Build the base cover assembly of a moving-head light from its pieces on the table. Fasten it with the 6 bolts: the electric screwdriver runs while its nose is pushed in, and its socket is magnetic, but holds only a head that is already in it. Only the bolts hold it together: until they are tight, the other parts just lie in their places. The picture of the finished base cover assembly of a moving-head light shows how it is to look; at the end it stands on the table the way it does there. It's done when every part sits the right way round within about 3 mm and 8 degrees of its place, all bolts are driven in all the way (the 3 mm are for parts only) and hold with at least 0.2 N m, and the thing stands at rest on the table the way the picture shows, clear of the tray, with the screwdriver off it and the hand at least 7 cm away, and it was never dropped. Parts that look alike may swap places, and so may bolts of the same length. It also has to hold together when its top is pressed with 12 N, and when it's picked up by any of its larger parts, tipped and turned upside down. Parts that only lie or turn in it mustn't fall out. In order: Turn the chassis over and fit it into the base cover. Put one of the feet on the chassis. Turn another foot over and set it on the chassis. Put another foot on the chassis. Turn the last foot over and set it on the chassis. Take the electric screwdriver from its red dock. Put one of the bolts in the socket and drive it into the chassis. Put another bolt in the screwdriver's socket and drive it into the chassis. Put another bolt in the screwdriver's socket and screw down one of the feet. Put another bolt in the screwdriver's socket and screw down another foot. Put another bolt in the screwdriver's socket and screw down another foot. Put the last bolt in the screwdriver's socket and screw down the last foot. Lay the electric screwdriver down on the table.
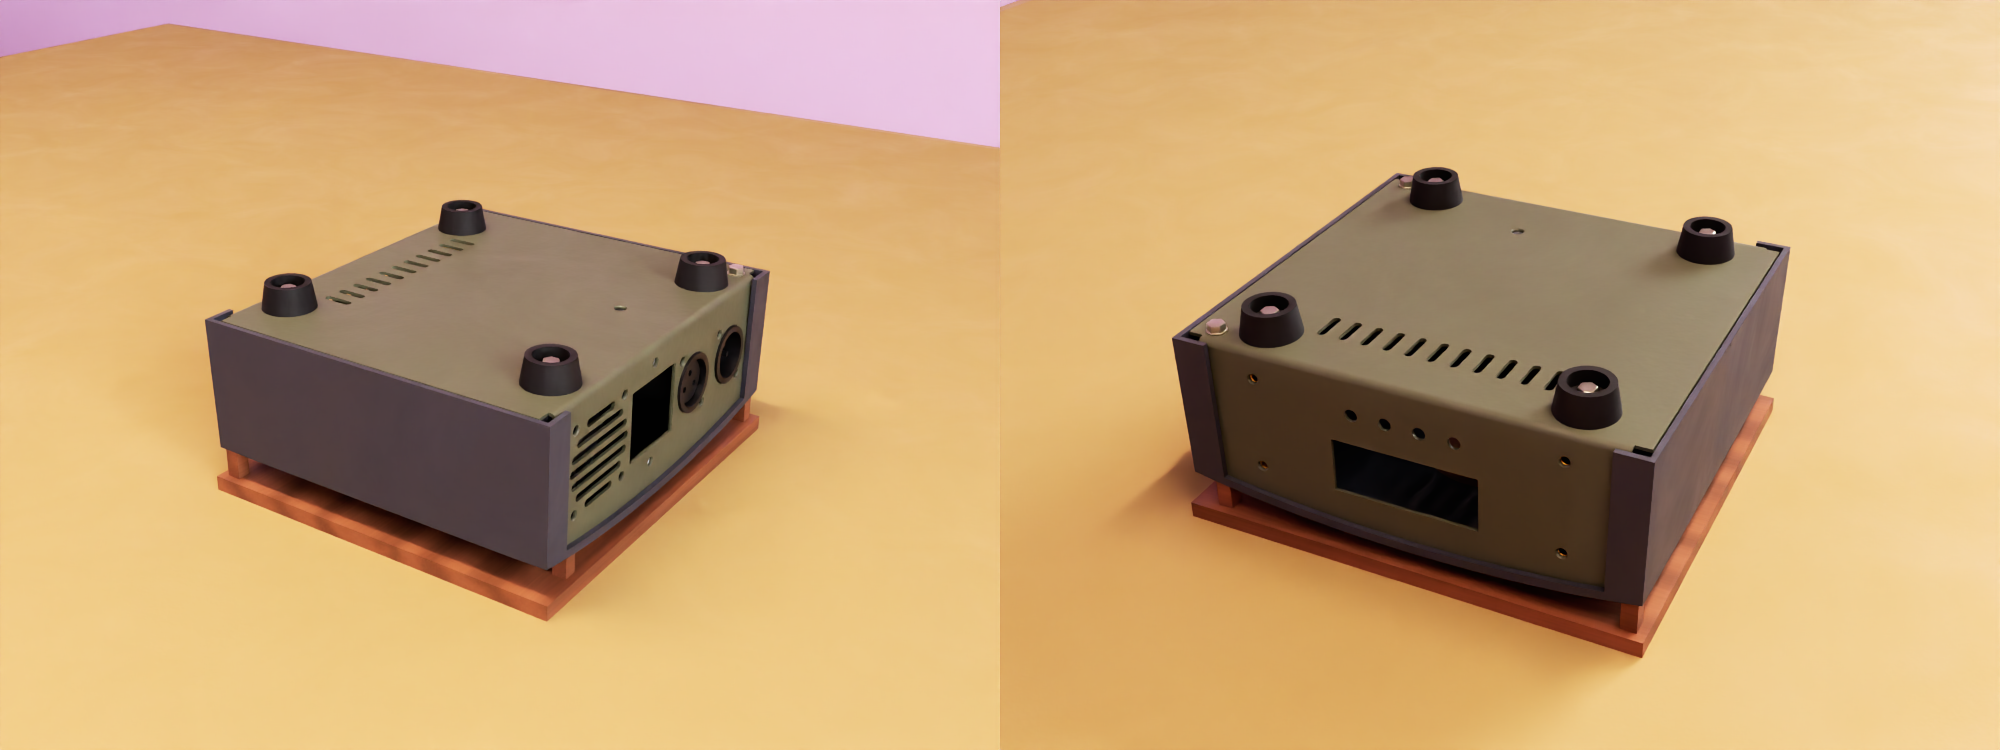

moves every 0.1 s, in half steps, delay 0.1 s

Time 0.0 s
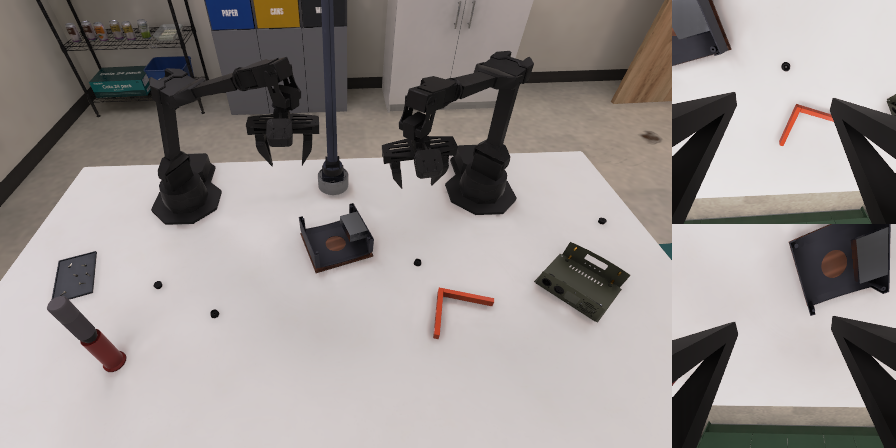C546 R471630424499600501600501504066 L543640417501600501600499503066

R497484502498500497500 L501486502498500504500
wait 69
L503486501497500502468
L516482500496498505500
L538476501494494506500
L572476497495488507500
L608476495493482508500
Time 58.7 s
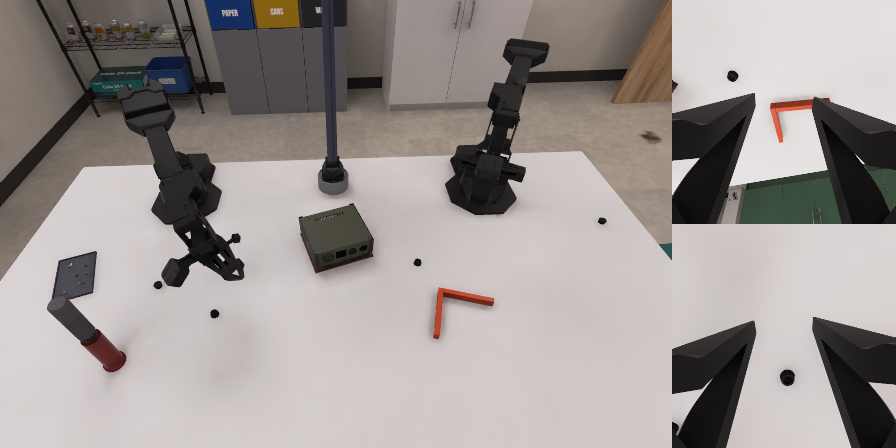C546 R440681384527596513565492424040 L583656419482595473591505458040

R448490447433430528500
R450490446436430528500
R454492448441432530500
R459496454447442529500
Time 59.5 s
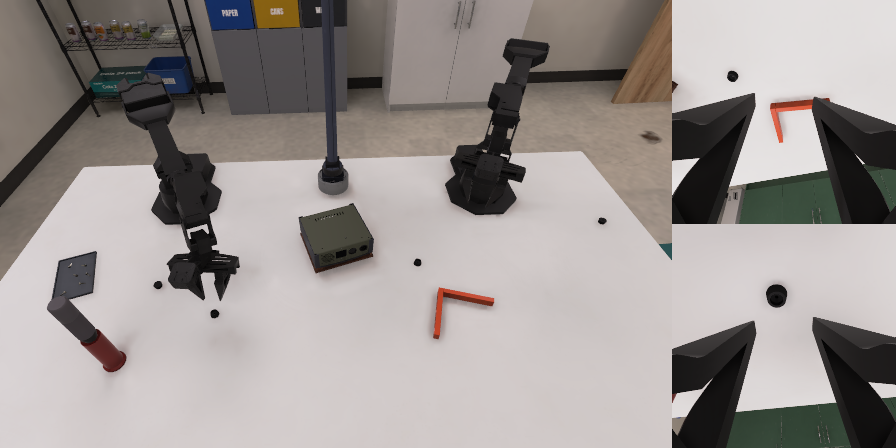C546 R425689371502596471599493486040 L583656419482595473591505458040

hold
hold
R502502499
hold
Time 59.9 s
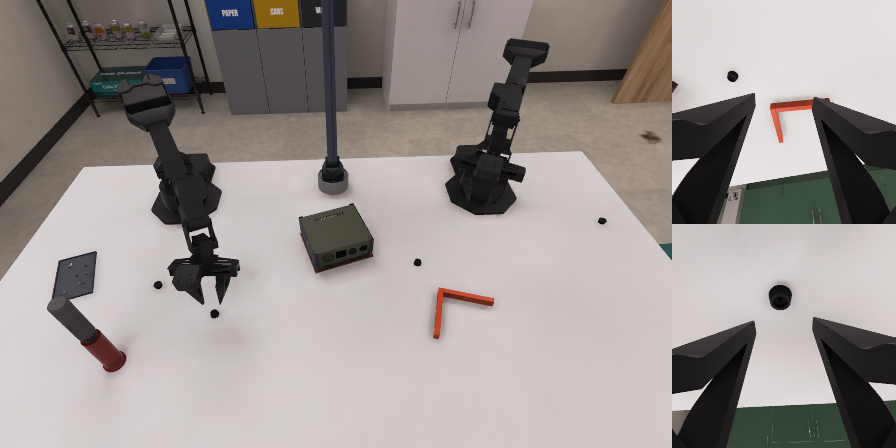C546 R425692370502595469599495490040 L583656419482595473591505458040

hold
hold
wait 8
R501502497500502500500
R499510498
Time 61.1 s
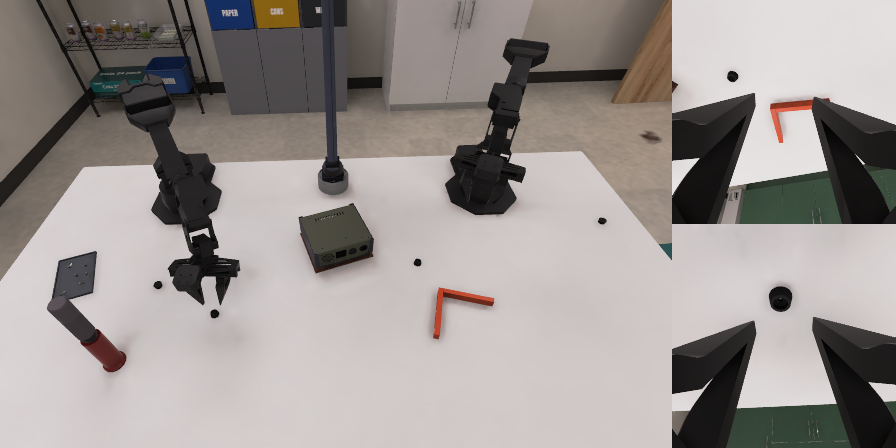C546 R424693371502595469599495490040 L583656419482595473591505458040

R498520497
R497526495499502498500
R495532496
R494532497
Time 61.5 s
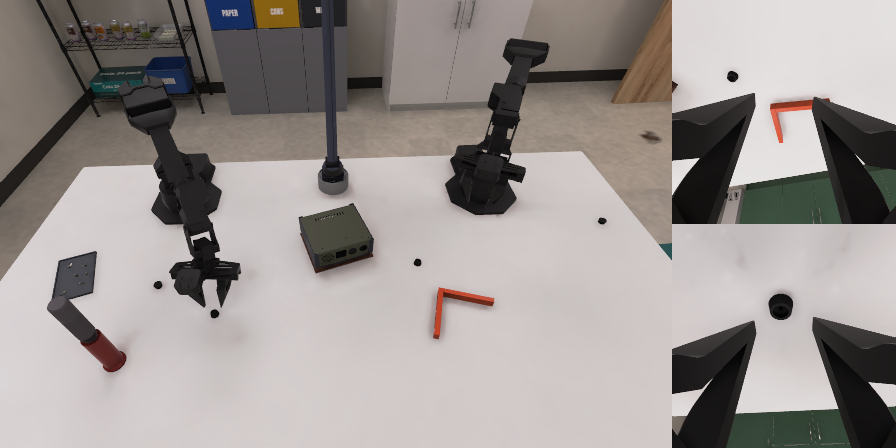C546 R424696370501595469599495489040 L583657419482595473591505458040

R495528496
R496520498
R498512497
hold
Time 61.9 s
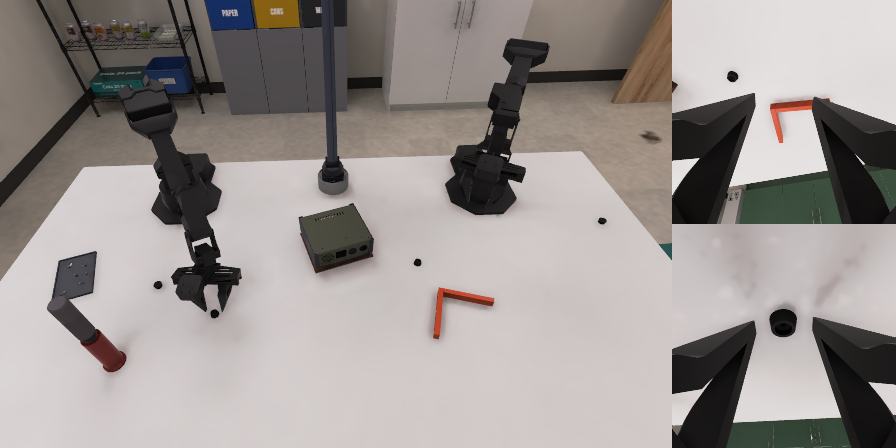C546 R424700370501595469599495489040 L583657419482595473591505458040

hold
R498500497497500499495
hold
R498500497498500501495
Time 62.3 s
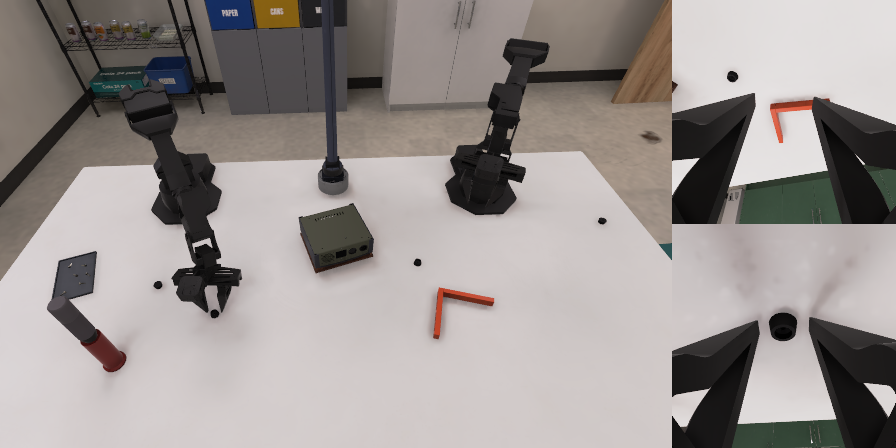C546 R424701370502595469599495489035 L583657419482595473591505458040

hold
R499498498498502501495
R501496497
R501496497499500498495
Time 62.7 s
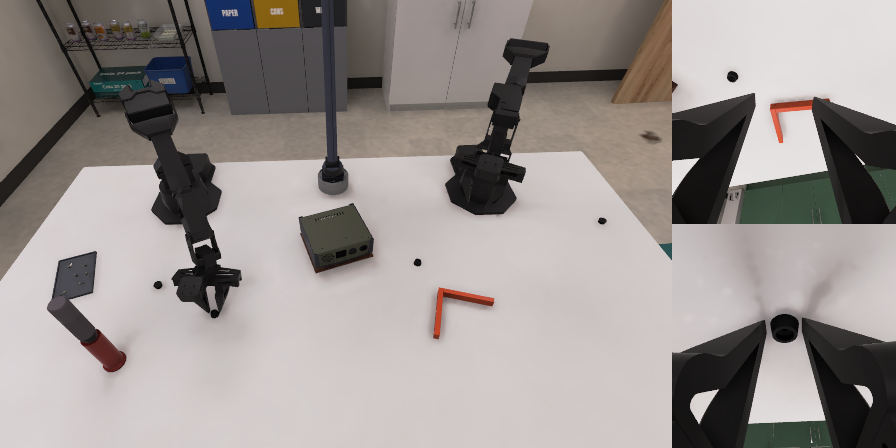C546 R423701370501595469599495489025 L583657419482595473591505458040

hold
R501496497499500498495
hold
hold
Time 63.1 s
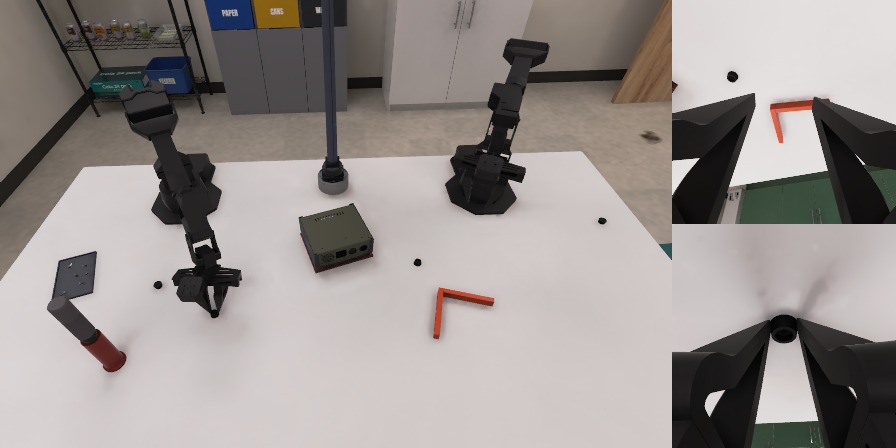C546 R424701370501595469599495489018 L583657419482595473591505458040

hold
R501494497497500499495
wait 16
R501490497
R507466492495500496500
R514440492493496495500
R526422508493490495500
R539406528493480495500
R560398551493468495500
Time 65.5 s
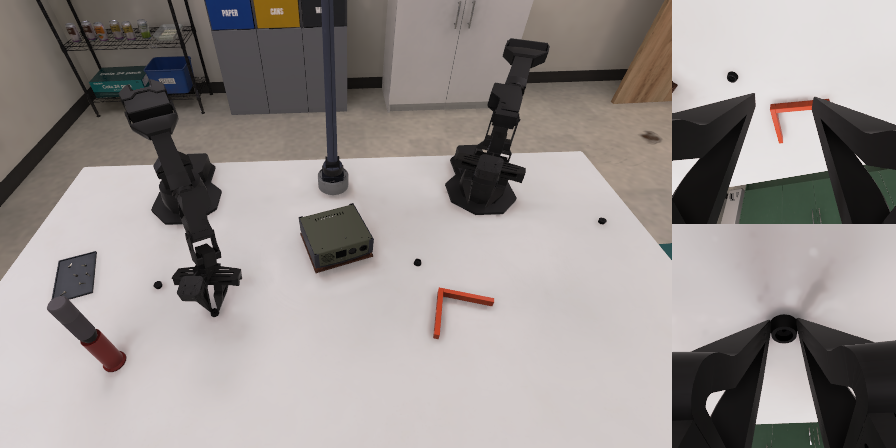C546 R424700371501595470599496490018 L583657419482595473591505458040

R576402574493458495500
R586408591494450494500
R592412602494446494500
R595418607495444496500
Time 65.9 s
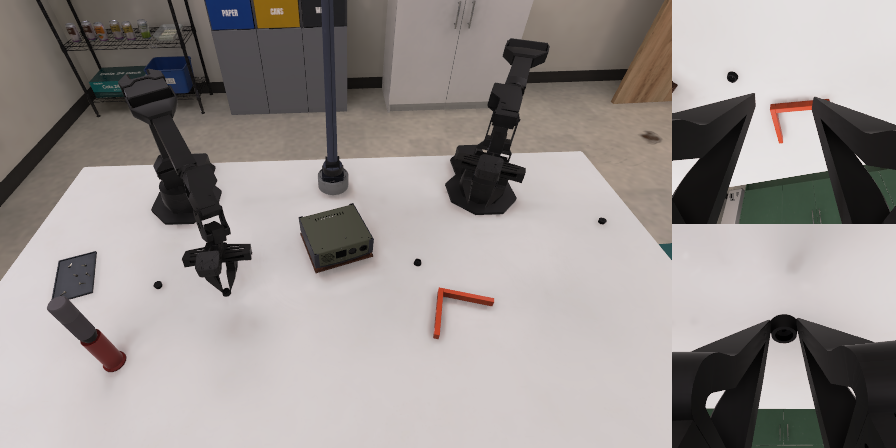C546 R433690381508595470599495510018 L583657419482595473591505458040

R596422608494442494500
R600422608494440494500
R603418609494440490500
R605422608494440490500
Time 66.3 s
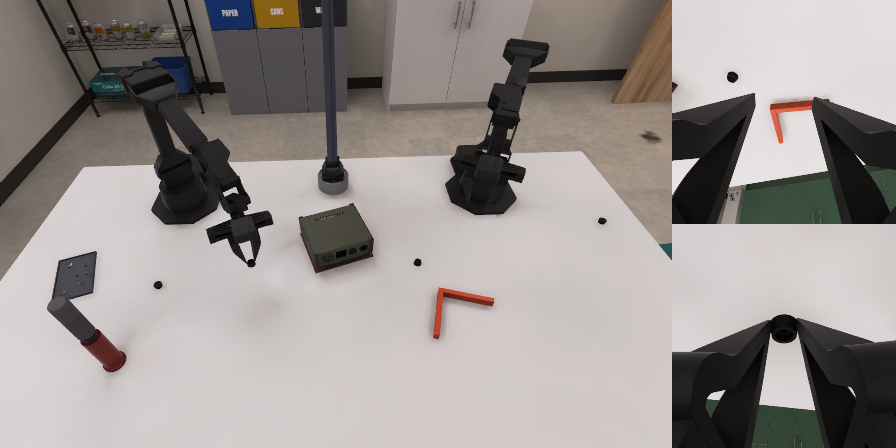C546 R447682397516595474592495539018 L583657419482595473591505458040

R606426607494438490500
R604442611495438491500
R603458613498438492500
R601468613498438492500
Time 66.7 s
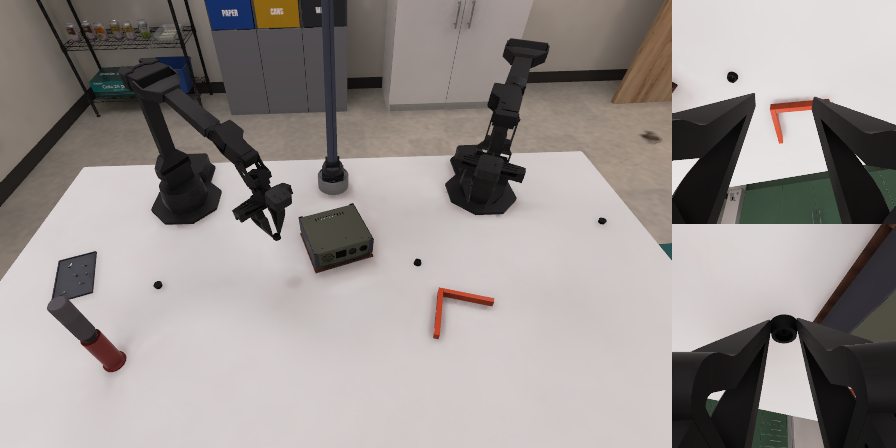C546 R462676414525595481574494567018 L583657419482595473591505458040

R595476607499442494500
R579494588500452496500
R561506564501464497500
R538516541
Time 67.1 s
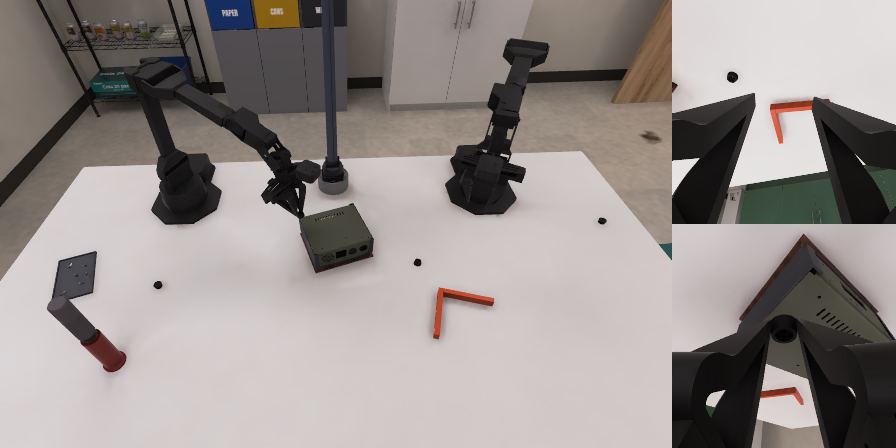C546 R476673430531594490550493586018 L583657419482595473591505458040

R519522521
R511516510
R503512505
hold
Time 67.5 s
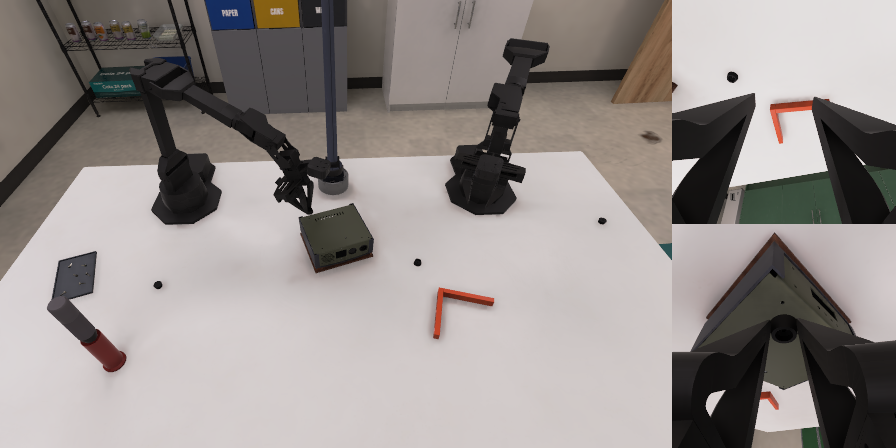C546 R480676435532594493542492590018 L583657419482595473591505458040

hold
R503498501499498498500
hold
hold
hold
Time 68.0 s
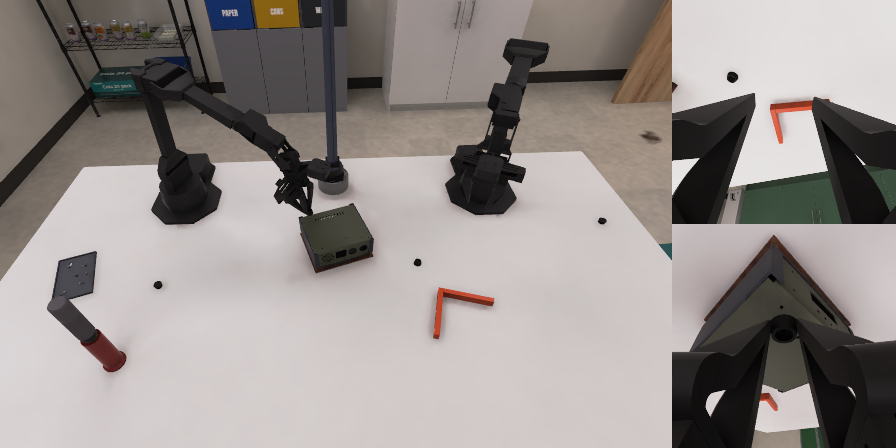C546 R479677435532594493542492590018 L583657419482595473591505458040

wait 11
R503498501
R500504500
R500508500
R499512498
R501514497
R500516496
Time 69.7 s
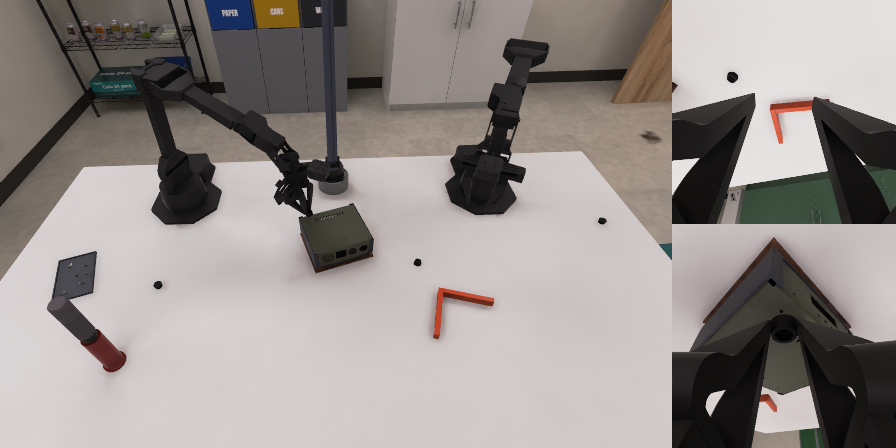C546 R479679435533594493542492591018 L583657419482595473591505458040

R500514496
hold
R501504497
hold
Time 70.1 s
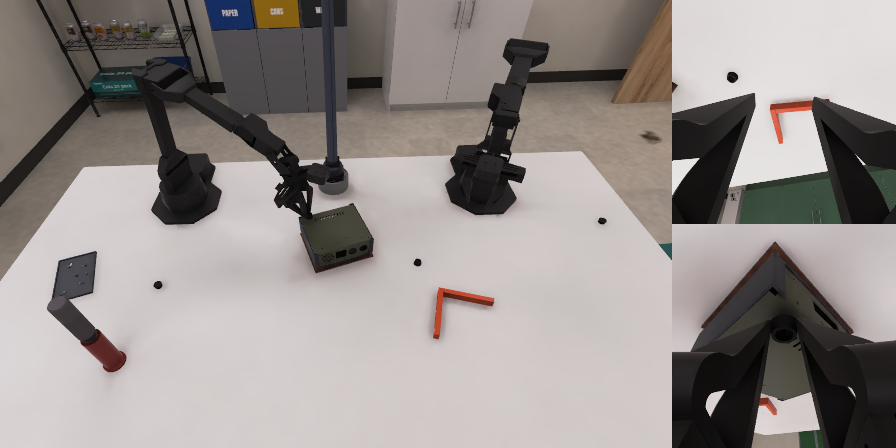C546 R479681435533594493541492591018 L583657419482595473591505458040

hold
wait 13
R503500498
R505502497
R506506499
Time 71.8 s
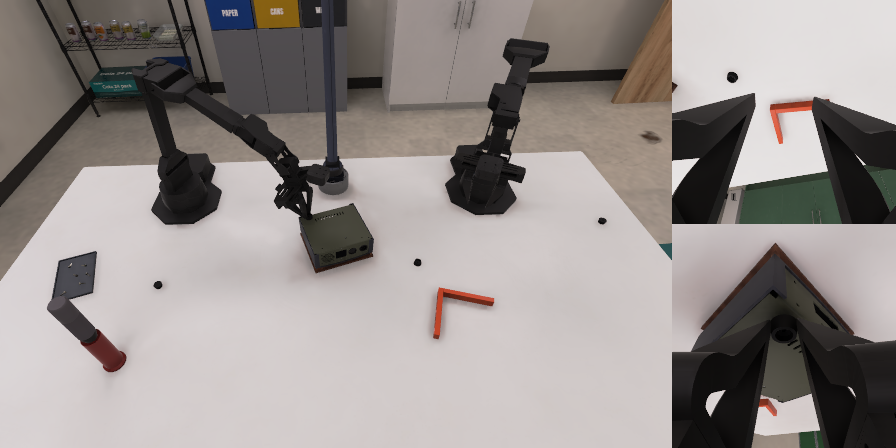C546 R479681435532594493542492591018 L583657419482595473591505458040

R506506499
hold
hold
hold
hold
